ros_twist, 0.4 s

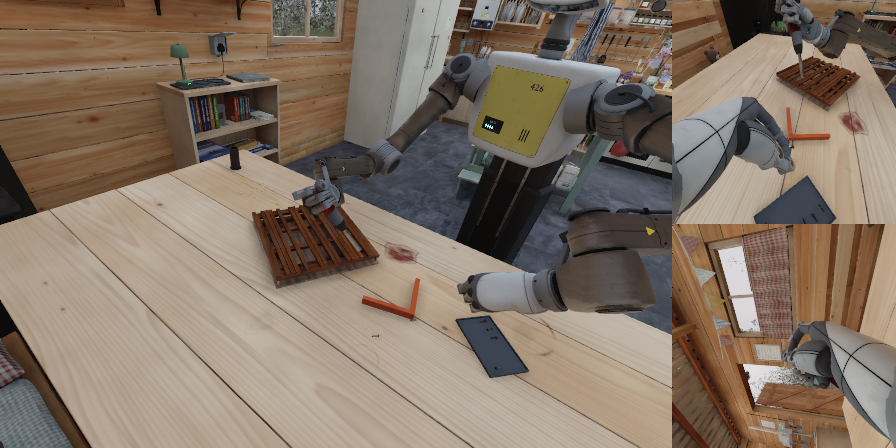R 774 24 316, -4 76 65, 98 14 -11, 0, tips 25 82 121, 26 84 102, 6 44 77, -12 37 70. L 593 302 158, -43 -35 -83, -77 62 14, 0, tips 19 -45 122, 20 -56 123, 7 -48 69, -11 -46 61. Base. Camera 1104 475 605, -50 -65 -57, -83 55 9

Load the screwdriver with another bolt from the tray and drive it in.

right_twist: {linear: {x: 0.053, y: 0.066, z: -0.012}, angular: {x: 0.20, y: 0.30, z: -0.03}}
right_gripper: {position: 0.000}
right_thumb: {thumb_x: 0.000, thumb_y: 0.000, thumb_z: 0.000}
right_index: {index_x: 0.000, index_y: 0.000, index_z: 0.000}
right_middle: {middle_x: 0.000, middle_y: 0.000, middle_z: 0.000}
right_ring: {ring_x: 0.000, ring_y: 0.000, ring_z: 0.000}
left_twist: {linear: {x: 0.037, y: -0.003, z: 0.042}, angular: {x: -0.11, y: 0.04, z: 0.70}}
left_gripper: {position: 0.000}
left_thumb: {thumb_x: 0.000, thumb_y: 0.000, thumb_z: 0.000}
left_index: {index_x: 0.000, index_y: 0.000, index_z: 0.000}
left_middle: {middle_x: 0.000, middle_y: 0.000, middle_z: 0.000}
left_ring: {ring_x: 0.000, ring_y: 0.000, ring_z: 0.000}
cmd_vel: {linear: {x: 0.000, y: 0.000}, angular: {z: 0.000}}
